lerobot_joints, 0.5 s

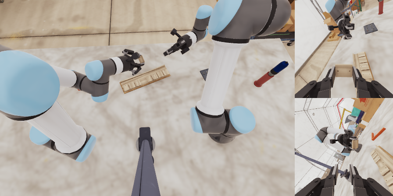R joints -6 35 94 30 43 57, 462 -152 194, -59 80 11, 29 34 -90, 29. L joints 25 11 143 211 69 -44, 415 11 190, 56 -66 -51, -82 -36 -44, 40. Camera -100 -3 841, 41 -2 -91, -6 -100 0
{"right_j1.pos": -6.2, "right_j2.pos": 35.0, "right_j3.pos": 94.1, "right_j4.pos": 29.6, "right_j5.pos": 43.0, "right_j6.pos": 57.5, "right_grip.pos": 33, "left_j1.pos": 24.9, "left_j2.pos": 10.8, "left_j3.pos": 143.2, "left_j4.pos": 211.0, "left_j5.pos": 69.0, "left_j6.pos": -43.6, "left_grip.pos": 47}

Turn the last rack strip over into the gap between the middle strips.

{"right_j1.pos": -12.9, "right_j2.pos": 20.5, "right_j3.pos": 97.6, "right_j4.pos": 52.0, "right_j5.pos": 66.6, "right_j6.pos": 87.2, "right_grip.pos": 45, "left_j1.pos": 32.1, "left_j2.pos": 5.6, "left_j3.pos": 134.4, "left_j4.pos": 174.4, "left_j5.pos": 81.5, "left_j6.pos": -40.6, "left_grip.pos": 36}
